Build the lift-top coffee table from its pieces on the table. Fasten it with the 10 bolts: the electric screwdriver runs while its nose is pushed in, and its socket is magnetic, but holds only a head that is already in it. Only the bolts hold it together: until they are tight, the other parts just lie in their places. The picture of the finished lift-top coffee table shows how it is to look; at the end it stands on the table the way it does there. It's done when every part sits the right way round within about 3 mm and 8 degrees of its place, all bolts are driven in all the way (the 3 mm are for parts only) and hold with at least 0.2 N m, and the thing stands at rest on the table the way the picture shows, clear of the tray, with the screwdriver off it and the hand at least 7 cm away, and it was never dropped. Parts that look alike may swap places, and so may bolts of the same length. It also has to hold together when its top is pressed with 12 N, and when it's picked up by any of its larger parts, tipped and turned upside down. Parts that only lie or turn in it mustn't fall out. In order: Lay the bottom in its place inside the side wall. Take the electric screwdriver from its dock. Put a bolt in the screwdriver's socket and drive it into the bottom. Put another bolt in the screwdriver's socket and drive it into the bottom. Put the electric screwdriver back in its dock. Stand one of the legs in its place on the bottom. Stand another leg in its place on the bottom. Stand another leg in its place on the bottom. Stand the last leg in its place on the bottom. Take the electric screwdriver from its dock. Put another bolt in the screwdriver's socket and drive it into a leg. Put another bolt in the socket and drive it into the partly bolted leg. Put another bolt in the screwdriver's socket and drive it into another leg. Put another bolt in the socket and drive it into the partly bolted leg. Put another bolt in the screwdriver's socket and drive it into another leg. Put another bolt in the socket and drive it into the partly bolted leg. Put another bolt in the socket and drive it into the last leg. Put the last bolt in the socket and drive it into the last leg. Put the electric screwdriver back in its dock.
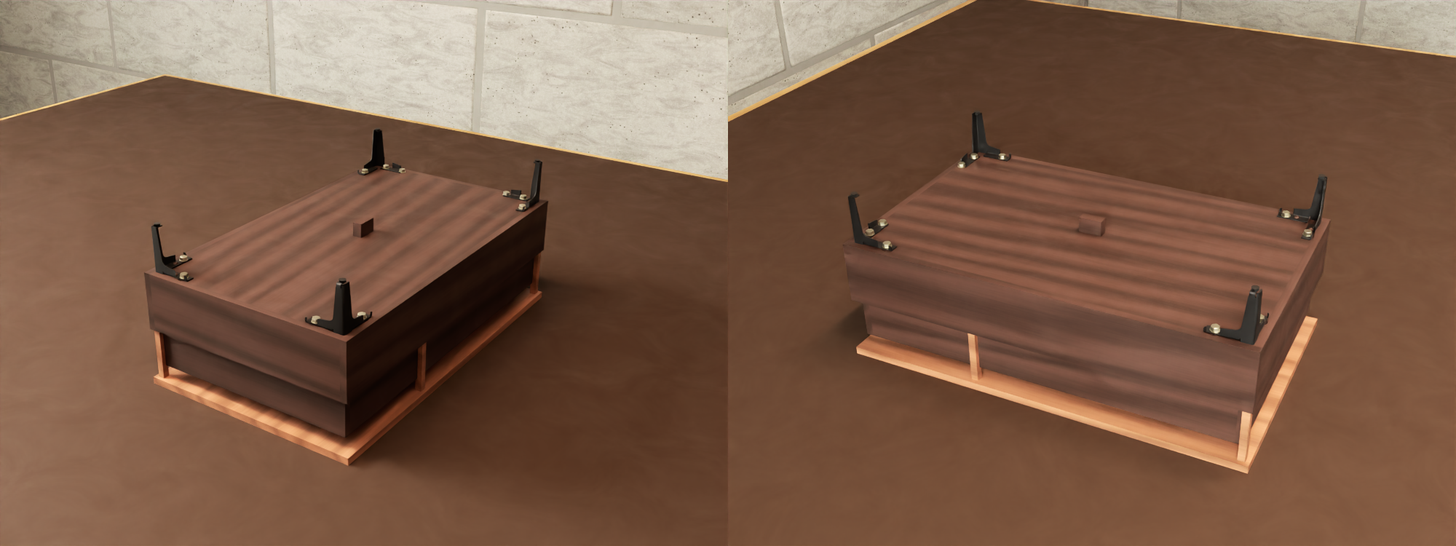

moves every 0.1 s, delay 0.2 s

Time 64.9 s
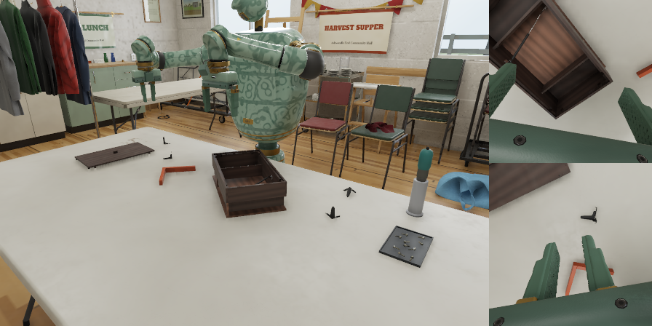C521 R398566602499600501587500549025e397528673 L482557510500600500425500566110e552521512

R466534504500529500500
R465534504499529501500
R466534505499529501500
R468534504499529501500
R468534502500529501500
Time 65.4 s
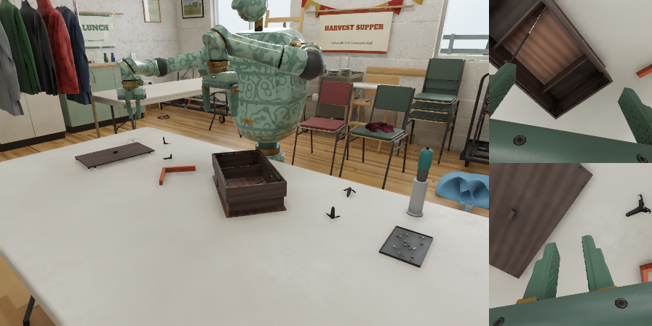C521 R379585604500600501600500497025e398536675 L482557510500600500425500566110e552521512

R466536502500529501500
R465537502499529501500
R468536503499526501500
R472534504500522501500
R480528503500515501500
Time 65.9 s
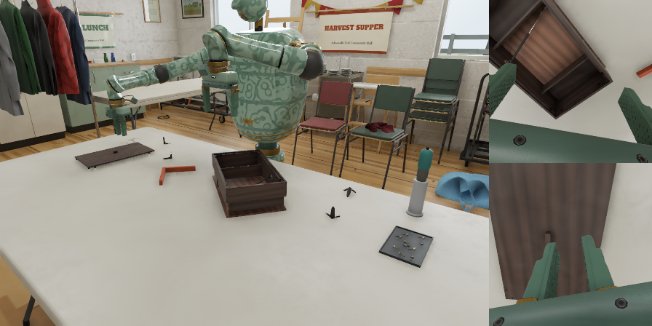C521 R361605606501600501584500446025e400543668 L482558510500600500425500566110e552521512

R489521501499508502500
R495514500499503502500
R499508500
R501503499
R500501500500500500500
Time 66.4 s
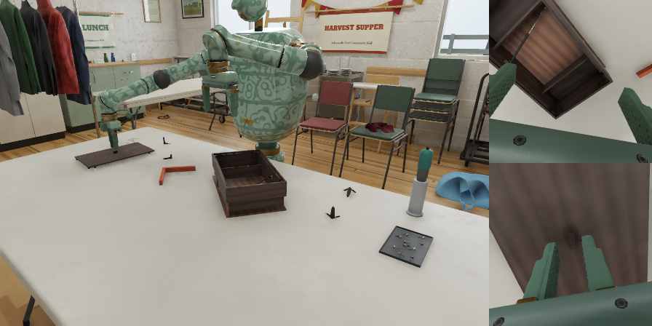C521 R351619608500600501568501427025e402548658 L482557510500600500425500566110e552521512

hold
hold
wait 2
R501499500
hold
hold
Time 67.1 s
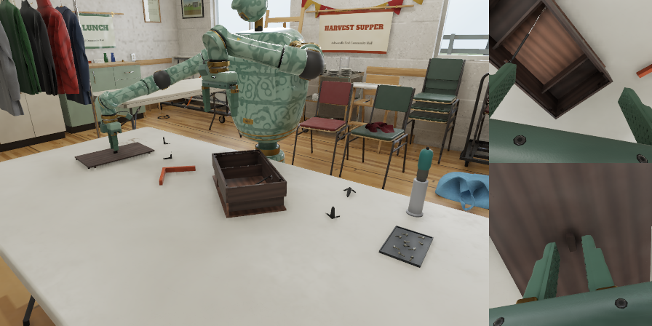C521 R351620608500600501568501427025e402549658 L482558510500600500425500566110e552521512

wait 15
R500501500
R500504500
R501507501
R501508501
R501507501
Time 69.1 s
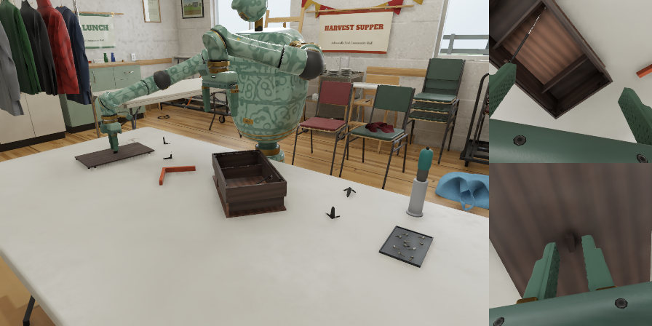C521 R352621608500600501568501427025e403549657 L482557510500600500425500566110e552521512

R501505500
hold
R500501500
R500500500500500500475
hold
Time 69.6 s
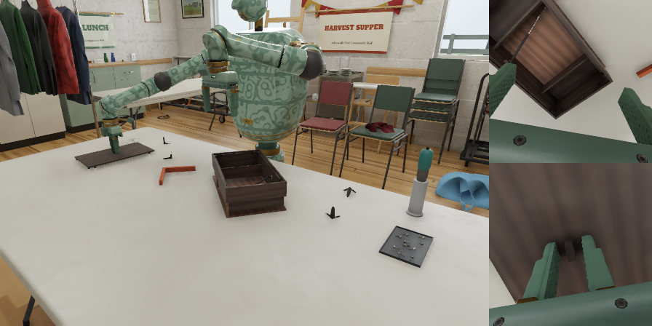C521 R352624608500600501568501427025e403550656 L482558510500600500425500566110e552521512

hold
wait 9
R500499501
R500496500
R501492500
R503485501500496500500
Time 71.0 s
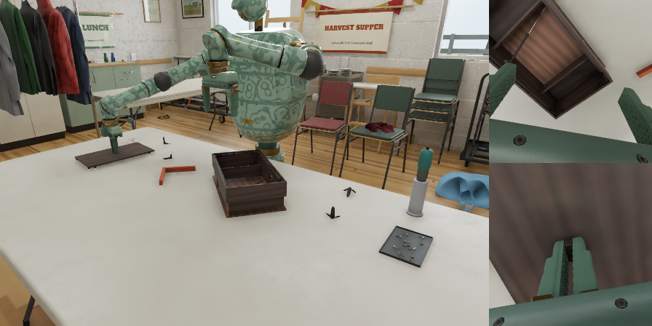C521 R352625608500600501568501427007e403550656 L482558510500600500425500566110e552521512

R507478503500491500500
R514474506500483501500
R521472508500476501500
R524472509500472500500
R523472510500470500500
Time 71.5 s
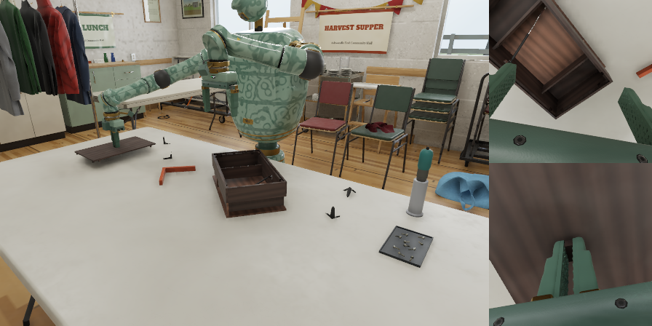C521 R355616609499600501578502438007e401548665 L482558510500600500425500566110e552521512

R523473509500469500500
R524473509500470500500
R524474509500471500500
R522477508500473500500
R517483506500480500500
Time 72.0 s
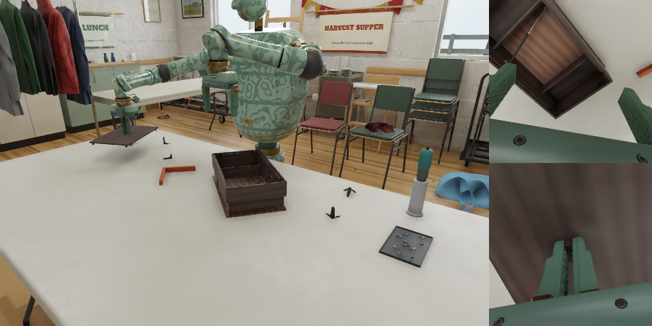C521 R368601613496600500599504489007e400542680 L482558510500600500425500566110e552521512

R512488504500487500500
R506493502
hold
hold
hold
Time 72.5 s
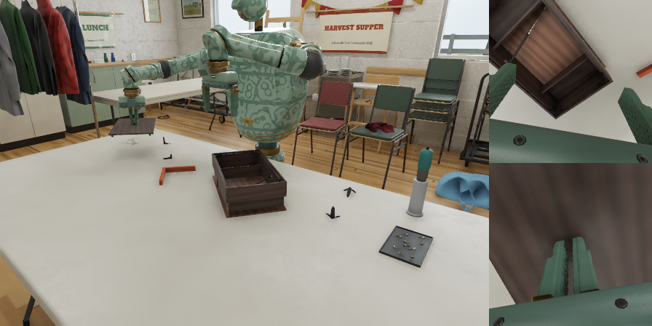C521 R376593616496600498598504521007e400539687 L482558510500600500425500566110e552521512

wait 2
B500503500
B500508500
B500514500
B500520500
B500525500
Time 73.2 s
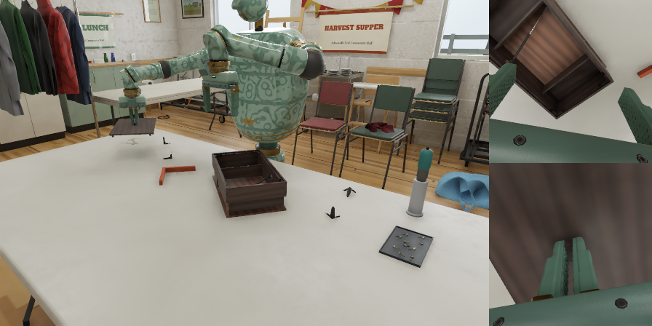C521 R376594616496600498598504521007e401539686 L482557509500600500425500566110e553521511

B500531500
B500536500
B499541499
B499546499
B500550500
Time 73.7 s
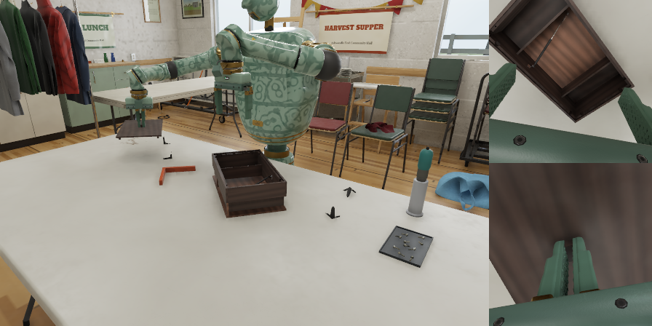C521 R387594607496600498598504521007e413539676 L492557500500600500425500566110e564521501

B500553500
B500556500
B500560500
B499563500
B499564499
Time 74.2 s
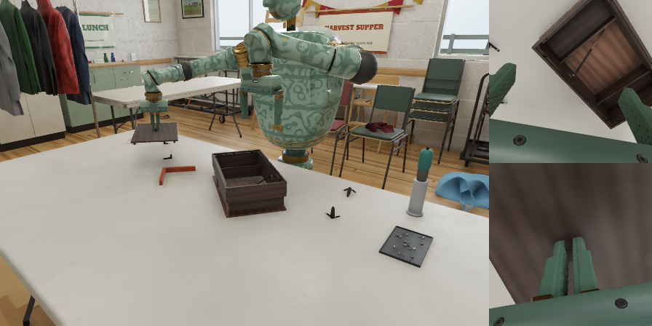C521 R409594587496600498598504521007e434539658 L515558481500600500425500566110e585521483

B500565499
B500566500
B499567500
B499567500
B500566500
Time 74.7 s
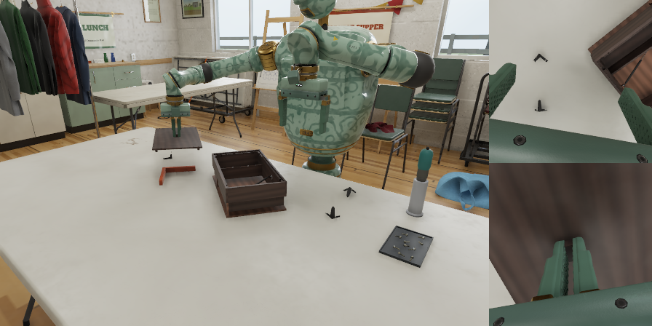C521 R433593566496600498598504520007e460539634 L538557460500600500425500566110e611521460

B500565499
B500563499
B499561500
B499558500
B500555500
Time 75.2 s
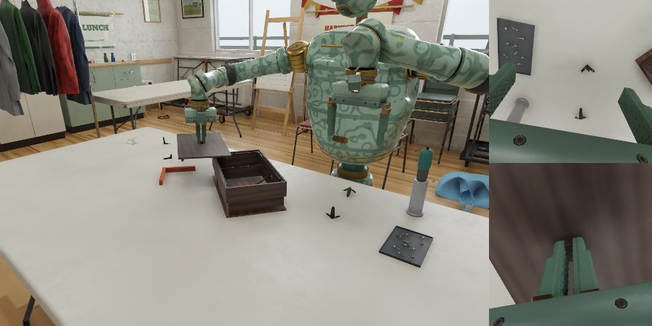C521 R463593540496600499598504520007e488539611 L568558434500600500425500566110e638521436

B500551500
B500547499
B500543500
B499539500
B499533500
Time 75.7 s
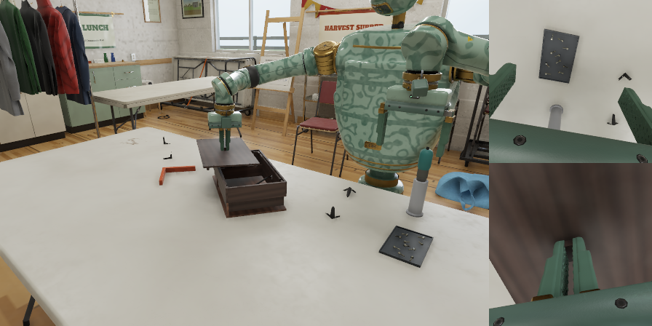C521 R485593521496600499598504520007e510539592 L590558414500600500425500567110e660521417

B500528500
B500522500
B500516500
B500511500
hold
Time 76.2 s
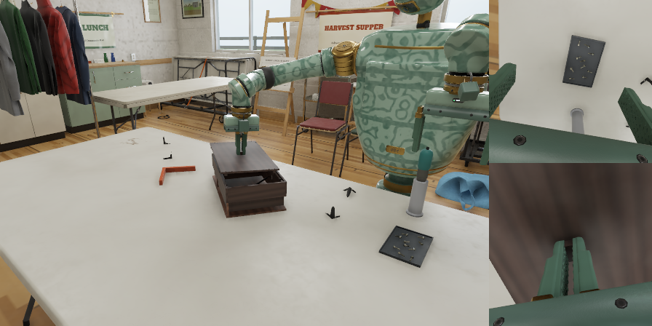C521 R498593510496600499598504520007e523539580 L603558403500600500425500567110e673521405

hold
hold
hold
hold
hold
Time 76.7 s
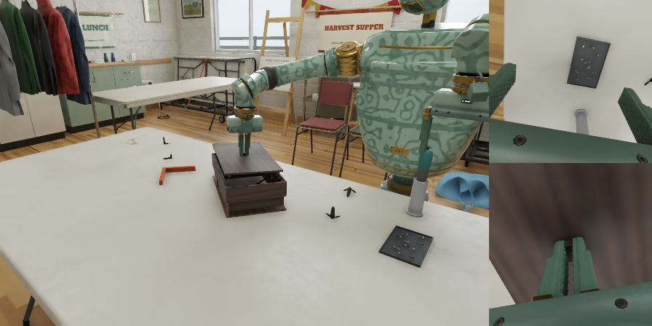C521 R500594508496600498598504520007e525539579 L605557401500600500425500567110e675521403

hold
hold
hold
hold
hold
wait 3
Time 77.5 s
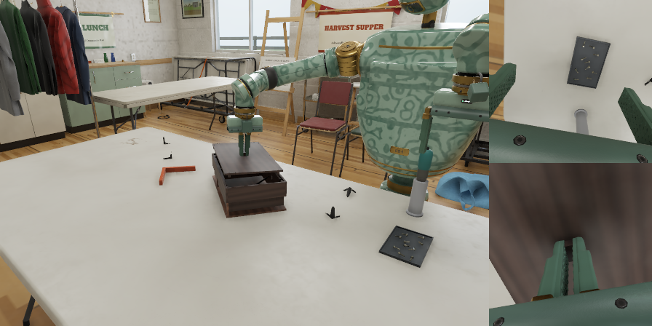C521 R500593508496600498598504520007e525539579 L605558401500600500425500567110e675521403

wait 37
R501500500
R501504500500499500500
R502509500
R502510500
R502508500
R501506500
R501505499
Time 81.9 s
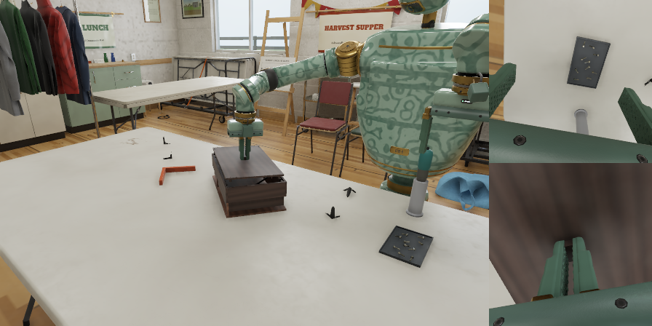C521 R500597508496600498598504521007e525540578 L605558401500600500425500567110e675521403

R500503500
hold
R499499503
R499499503
R500500502
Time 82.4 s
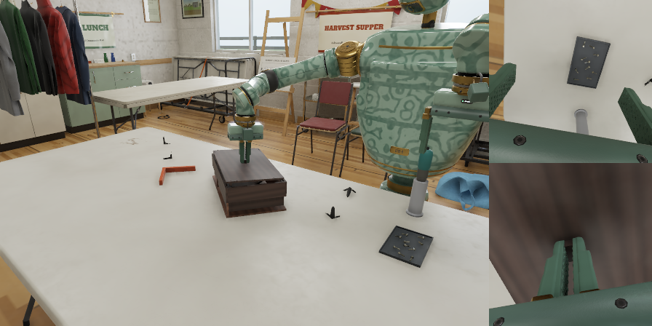C521 R501600508496600498598504521007e525541578 L605558401500600500425500567110e675521403

R500501501501500501500
hold
R501500500501500500500
R503499501
R504499501
